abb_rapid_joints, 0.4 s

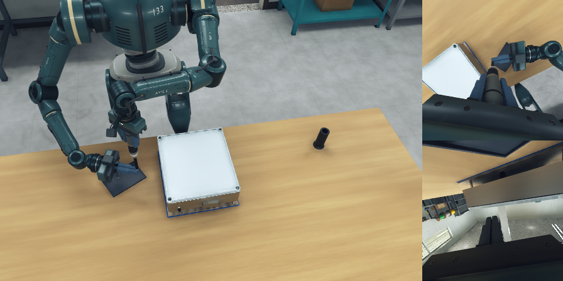R joints 14 34 -38 79 137 -46 71, 464 -94 877, 35 93 -8, -94 35 0, 1. L joints 83 -3 -78 72 80 -99 28, 464 -85 1051, 1 -1 -100, -71 -71 0, 30. Torso joints 473. Base. Camera 1211 -20 1978, -60 16 -79, 21 98 4
T_ROB_R: MoveAbsJ [14.1,34.4,-38.0,79.3,137.4,-46.0,70.9], vmax, fine, tool0;
T_ROB_R: g_MoveTo 1.1;
T_ROB_L: MoveAbsJ [83.2,-2.6,-78.4,72.0,79.7,-98.7,28.0], vmax, fine, tool0;
T_ROB_L: g_MoveTo 30.0;
Set_torso [473.0];
Set_base [0.0,0.0,0.0];

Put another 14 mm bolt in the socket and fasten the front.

T_ROB_R: MoveAbsJ [14.0,34.7,-37.8,80.3,137.4,-45.7,71.4], vmax, fine, tool0;
T_ROB_R: g_MoveTo 0.2;
T_ROB_L: MoveAbsJ [83.4,-2.6,-78.3,71.8,79.8,-98.9,27.6], vmax, fine, tool0;
T_ROB_L: g_MoveTo 0.0;
Set_torso [468.5];
Set_base [0.0,-0.1,0.0];
